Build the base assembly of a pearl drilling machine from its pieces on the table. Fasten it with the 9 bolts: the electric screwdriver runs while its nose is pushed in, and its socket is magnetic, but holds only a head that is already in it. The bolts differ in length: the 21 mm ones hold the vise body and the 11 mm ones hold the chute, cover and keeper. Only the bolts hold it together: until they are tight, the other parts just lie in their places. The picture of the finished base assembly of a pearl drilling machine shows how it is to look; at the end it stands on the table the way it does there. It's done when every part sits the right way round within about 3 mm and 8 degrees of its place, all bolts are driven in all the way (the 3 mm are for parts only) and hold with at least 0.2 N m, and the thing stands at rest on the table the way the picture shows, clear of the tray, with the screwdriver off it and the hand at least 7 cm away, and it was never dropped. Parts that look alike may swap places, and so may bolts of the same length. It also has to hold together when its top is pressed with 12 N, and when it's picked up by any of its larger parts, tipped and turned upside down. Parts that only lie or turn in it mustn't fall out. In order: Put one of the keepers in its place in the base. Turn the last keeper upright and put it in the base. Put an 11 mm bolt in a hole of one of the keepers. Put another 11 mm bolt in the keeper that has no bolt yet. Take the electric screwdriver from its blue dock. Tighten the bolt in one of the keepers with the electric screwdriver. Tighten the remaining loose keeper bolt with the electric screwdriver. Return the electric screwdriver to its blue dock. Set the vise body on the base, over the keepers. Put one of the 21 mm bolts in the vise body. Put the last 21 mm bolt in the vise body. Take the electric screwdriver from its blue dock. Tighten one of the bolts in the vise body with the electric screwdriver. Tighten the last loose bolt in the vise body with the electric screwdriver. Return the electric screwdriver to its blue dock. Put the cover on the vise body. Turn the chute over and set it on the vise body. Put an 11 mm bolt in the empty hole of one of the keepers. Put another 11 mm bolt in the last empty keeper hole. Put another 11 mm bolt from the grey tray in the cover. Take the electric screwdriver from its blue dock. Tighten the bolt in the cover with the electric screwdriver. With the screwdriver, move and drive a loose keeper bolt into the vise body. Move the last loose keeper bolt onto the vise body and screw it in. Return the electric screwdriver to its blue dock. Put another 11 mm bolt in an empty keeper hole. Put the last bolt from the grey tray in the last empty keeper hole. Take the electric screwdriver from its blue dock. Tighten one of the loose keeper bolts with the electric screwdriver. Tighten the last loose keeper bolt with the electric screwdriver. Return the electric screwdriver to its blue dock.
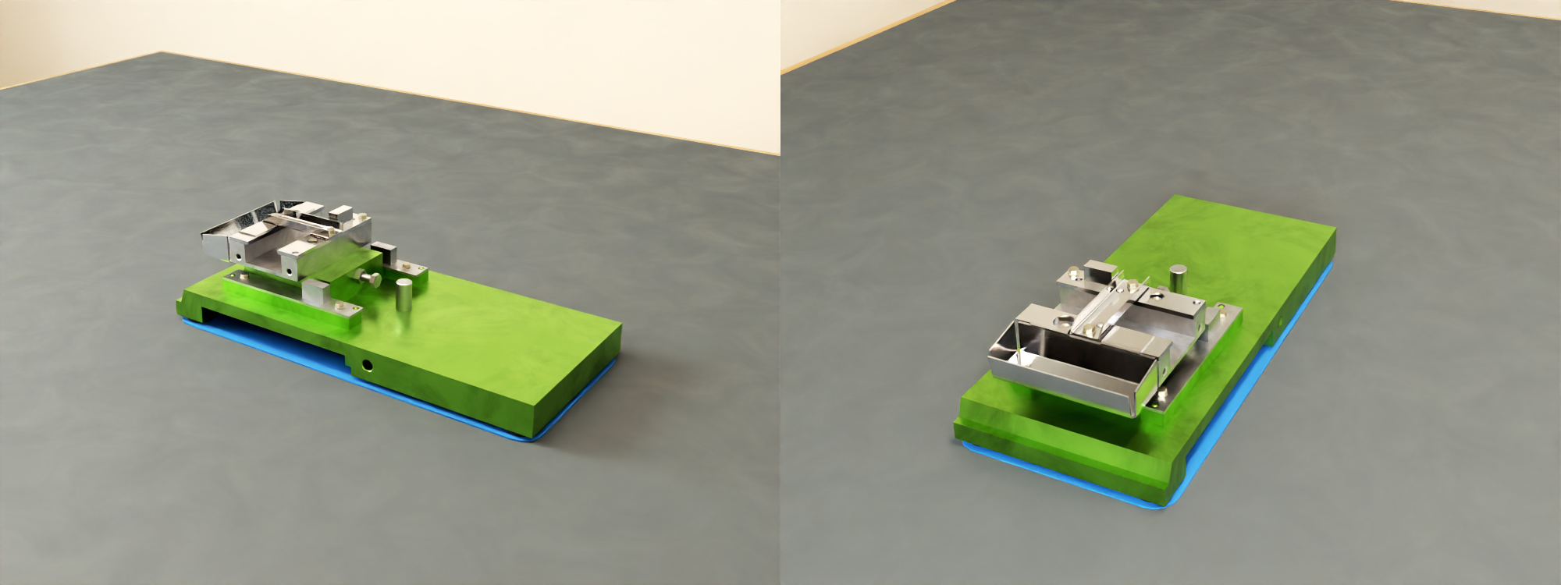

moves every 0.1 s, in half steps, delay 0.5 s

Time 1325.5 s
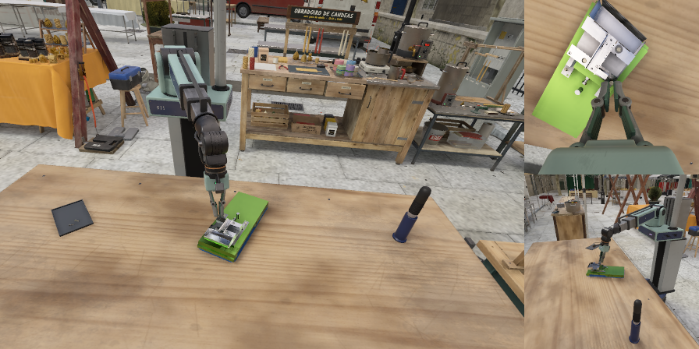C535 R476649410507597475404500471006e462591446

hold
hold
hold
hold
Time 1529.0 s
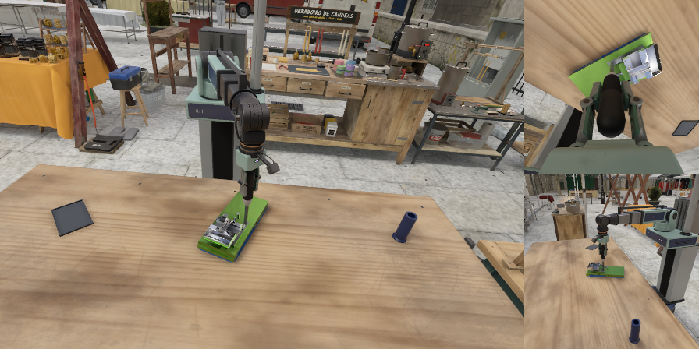C535 R500622408500600499428499431032e493567432

hold
hold
hold
hold
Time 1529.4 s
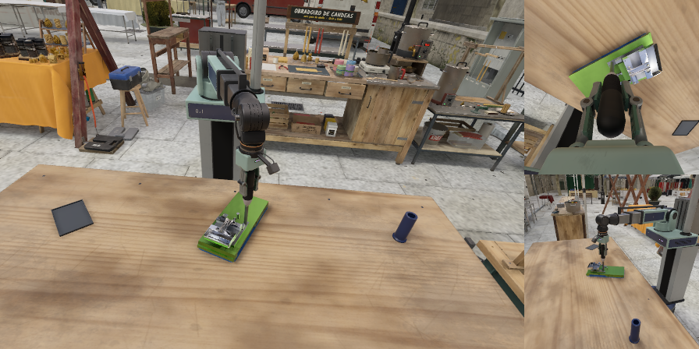C535 R500622408500600499427499432032e493567432

hold
hold
R500506498
R502494498
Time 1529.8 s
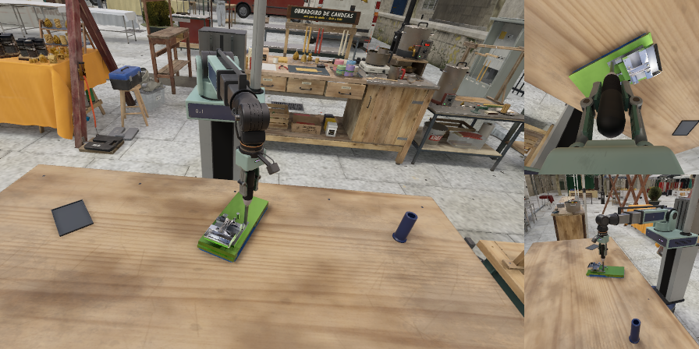C535 R500622408500600499427499432032e493567432

R496478500
R482458505
R461448510500500498500
R435448520
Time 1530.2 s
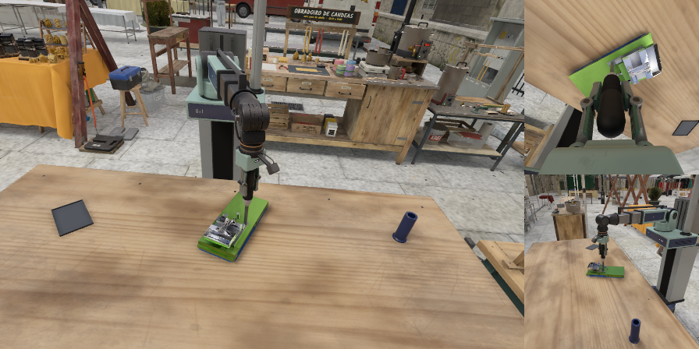C535 R500622408500600499427499432032e493567432

R422468523
R422490523
R437506518
R457516511500500500500
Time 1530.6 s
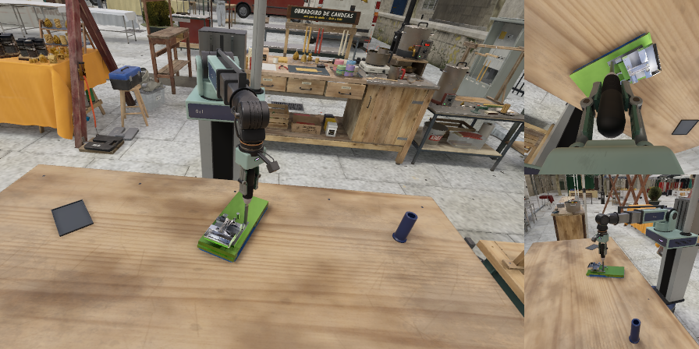C535 R499620408501600499427500432032e492565432

R478518505
hold
hold
hold
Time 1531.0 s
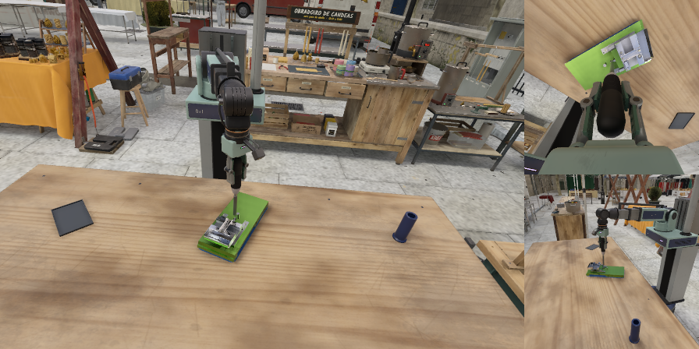C535 R488614411502600499427501432032e483560436

hold
hold
hold
hold
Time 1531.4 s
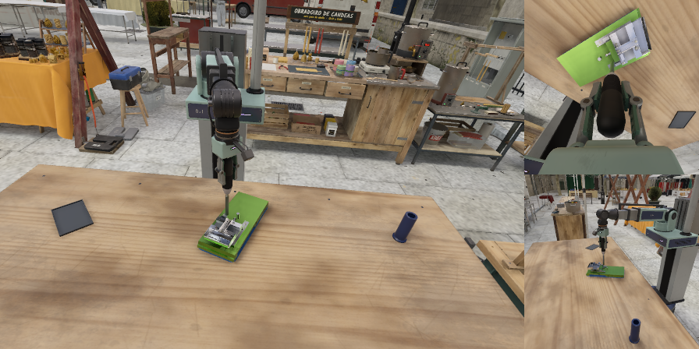C535 R483617413502600499427501432032e478562437

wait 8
R496502506
R489506511
R485512517
R485516517
R489514513
R493508510
R498502506
R502500502
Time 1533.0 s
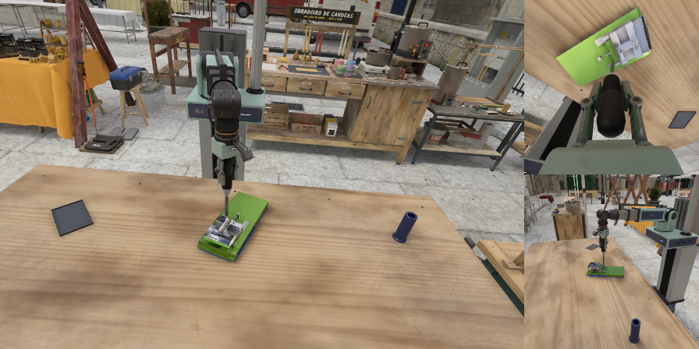C535 R483617413502600499427501432032e477563438

R504500498
R504500496
R502500494
R500500494
